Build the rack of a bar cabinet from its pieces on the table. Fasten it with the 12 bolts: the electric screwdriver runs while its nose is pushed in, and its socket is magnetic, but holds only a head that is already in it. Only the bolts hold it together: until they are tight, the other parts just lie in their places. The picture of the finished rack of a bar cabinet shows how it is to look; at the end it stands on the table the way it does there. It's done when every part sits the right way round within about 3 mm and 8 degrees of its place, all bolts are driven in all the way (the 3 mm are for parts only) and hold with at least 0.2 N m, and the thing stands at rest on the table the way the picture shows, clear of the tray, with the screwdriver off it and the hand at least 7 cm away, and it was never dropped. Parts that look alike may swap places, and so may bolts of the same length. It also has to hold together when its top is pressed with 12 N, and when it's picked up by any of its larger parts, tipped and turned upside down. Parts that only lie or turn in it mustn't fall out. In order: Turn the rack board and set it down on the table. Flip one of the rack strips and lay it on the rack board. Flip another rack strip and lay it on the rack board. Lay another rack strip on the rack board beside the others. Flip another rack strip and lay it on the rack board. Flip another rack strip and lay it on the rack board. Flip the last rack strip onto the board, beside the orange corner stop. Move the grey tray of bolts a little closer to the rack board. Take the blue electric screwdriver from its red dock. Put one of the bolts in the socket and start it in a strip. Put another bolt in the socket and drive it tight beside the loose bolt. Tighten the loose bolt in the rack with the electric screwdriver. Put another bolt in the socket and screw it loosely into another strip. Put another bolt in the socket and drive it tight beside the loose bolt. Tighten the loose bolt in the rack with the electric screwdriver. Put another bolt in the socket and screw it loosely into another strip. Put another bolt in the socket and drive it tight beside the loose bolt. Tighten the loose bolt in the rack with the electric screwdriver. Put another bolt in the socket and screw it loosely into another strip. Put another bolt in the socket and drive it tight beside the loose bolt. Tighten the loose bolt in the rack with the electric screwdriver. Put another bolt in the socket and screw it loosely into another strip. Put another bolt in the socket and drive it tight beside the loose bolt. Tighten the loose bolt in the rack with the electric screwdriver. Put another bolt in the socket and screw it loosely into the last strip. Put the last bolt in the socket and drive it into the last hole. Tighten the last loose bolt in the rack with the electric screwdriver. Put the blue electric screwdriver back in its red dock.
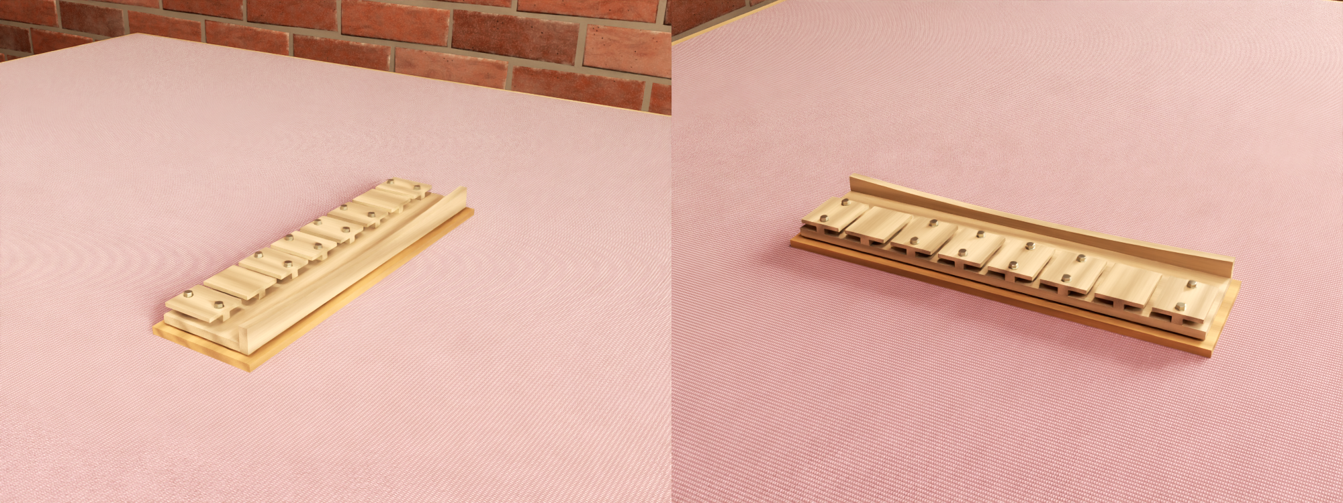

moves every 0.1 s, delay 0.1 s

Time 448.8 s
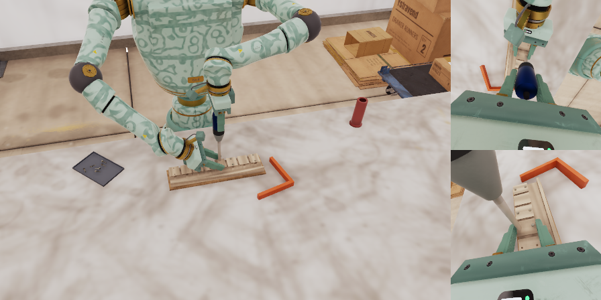C543 R497727478579559517521500402040e399649488 L495688481499600502478498597037e557622515

hold
L500503500
hold
hold
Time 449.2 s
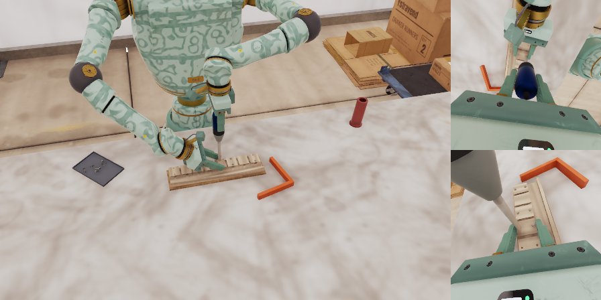C543 R497727478579559517521500402040e399649488 L495689481499600501478498597037e557622515

L500503501
L500504501
hold
hold
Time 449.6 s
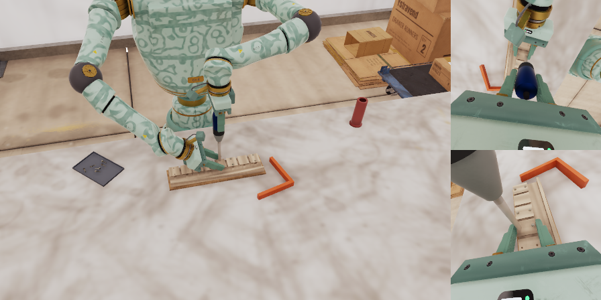C543 R497727478579559517521500402040e399649488 L495689481499600501477499597037e557622515

hold
hold
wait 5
Le500496500
hold
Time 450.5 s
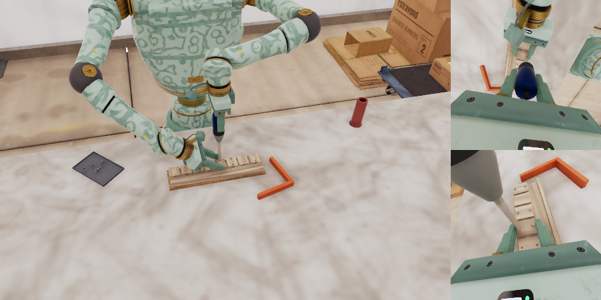C543 R497727478579559517521500402040e399649488 L495689481499600501478499597037e557622515

hold
hold
hold
hold
L500499500
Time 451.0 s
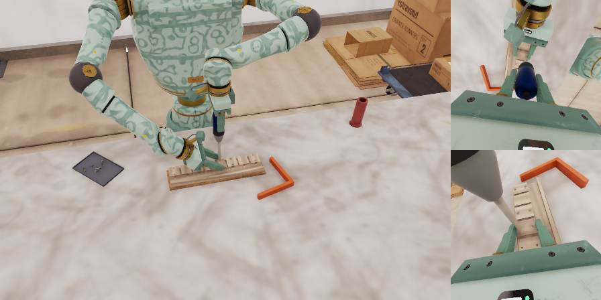C543 R497727478579559517521500402040e399649488 L495689481499600501478499597037e557621515

L500494500
L500491499
L500489498
L500490494
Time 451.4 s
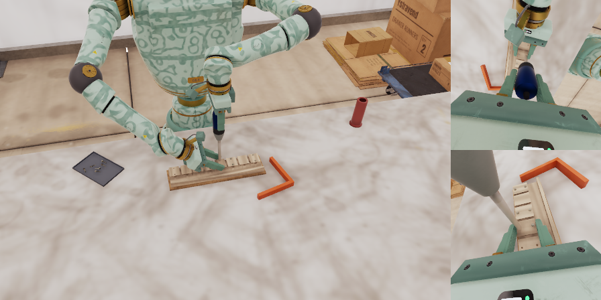C543 R497727478579559517521501402040e399649488 L495687481499600502478498597037e557620515

L502495488
L503497486
L503498488
L501499492
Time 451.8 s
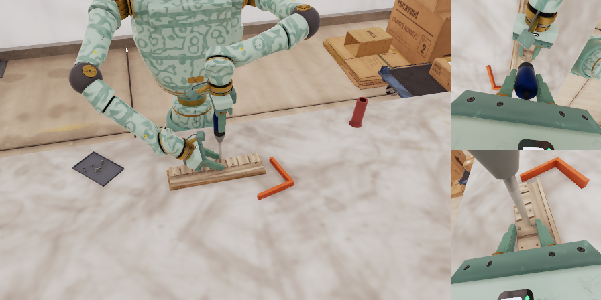C543 R497727478579559517521500402040e399649488 L496685475499600501478498597037e556619515

hold
hold
hold
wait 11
L502500501
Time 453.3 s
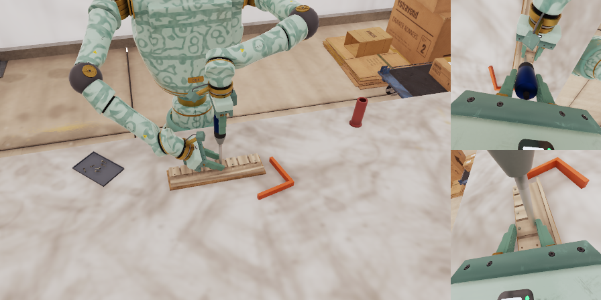C543 R497727478579559517521500402040e399649488 L496685474499600501478499597037e555620514

L502502501
L502503501
L500503501
L500503501
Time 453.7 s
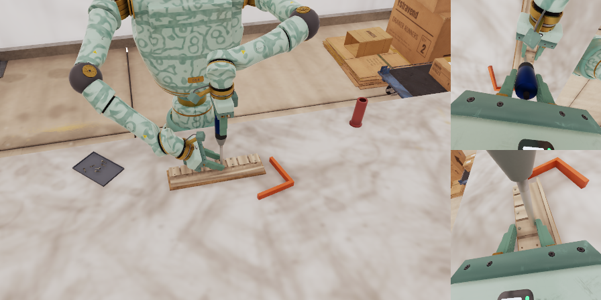C543 R497727478579559517521500402040e399649488 L497686474499600501478499597037e556620515

L500504501
hold
L500502501
hold
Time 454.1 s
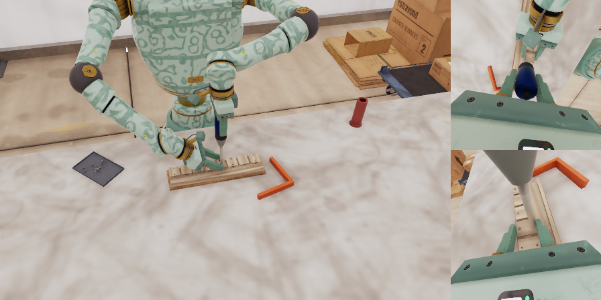C543 R497727478579559517521500402040e399649488 L497687474499600501478498597037e555621515

hold
L500502500
hold
L500502501
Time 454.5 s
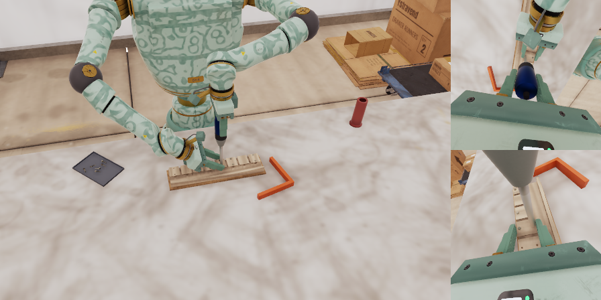C543 R497727478579559517521500402040e399649488 L497687474499600501478498597037e555621514

L500502501
hold
hold
hold
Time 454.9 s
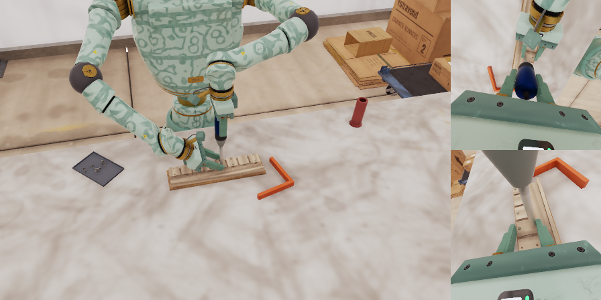C543 R497727478579559517521500402040e399649488 L497687474499600501478499597037e555621514

hold
hold
hold
L500503501
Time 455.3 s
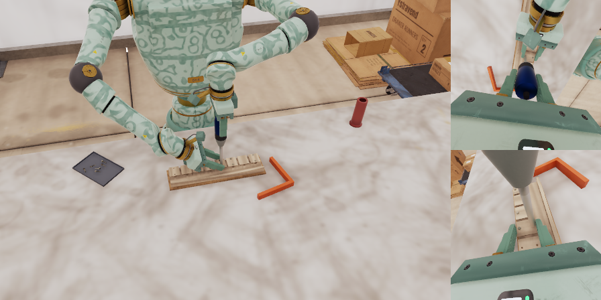C543 R497727478579559517521500402040e399649488 L497687474499600501478499597037e555621514

hold
hold
L500503500
hold
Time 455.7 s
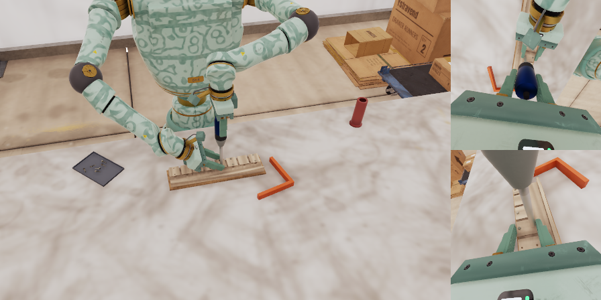C543 R497727478579559517521500402040e399649488 L497688474499600501478499597037e555621514

L500503501
L500503501
hold
hold
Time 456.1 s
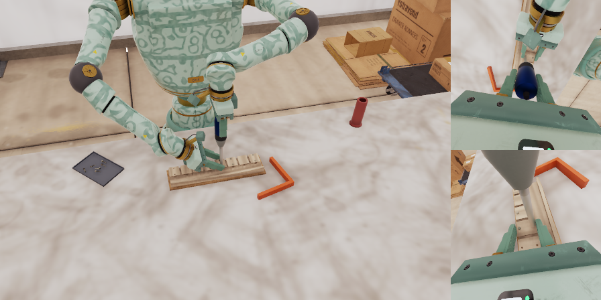C543 R497727478579559517521500402040e399649488 L497688474499600501478499597037e555622514

L500504501
hold
hold
hold
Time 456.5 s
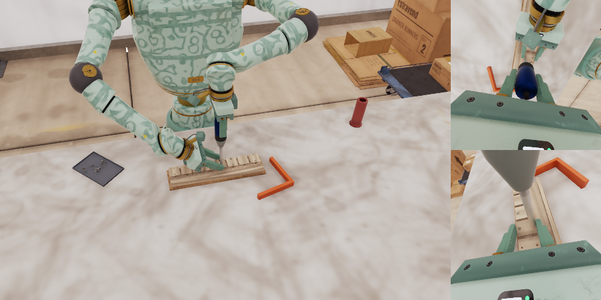C543 R497727478579559517521500402040e399649488 L497688474499600501478499597037e555622514

hold
hold
hold
L501504500
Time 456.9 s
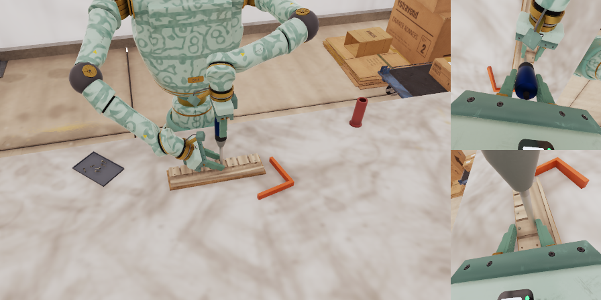C543 R497727478579559517521500402040e399649488 L497688474499600501478499597037e555622514

hold
hold
L500503501
hold
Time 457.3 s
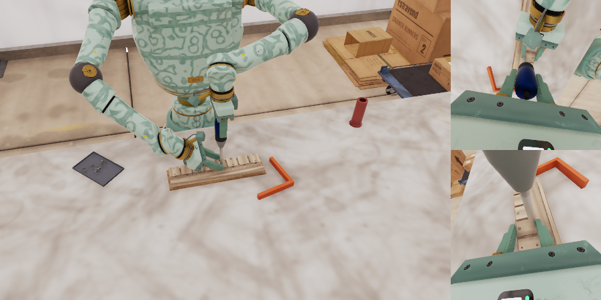C543 R497727478579559517521500402040e399649488 L497689474499600501478498597037e555622514

hold
hold
hold
hold
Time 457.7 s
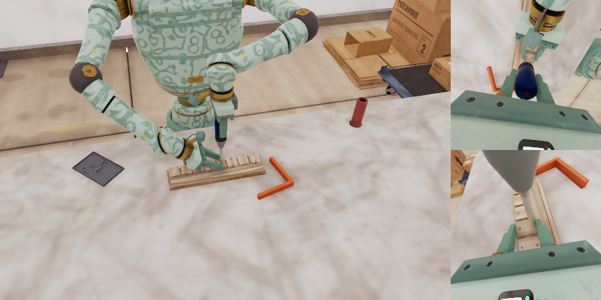C543 R497727478579559517521500402040e399649488 L497689474499600501477499597037e555622514

hold
hold
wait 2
L500504500
hold
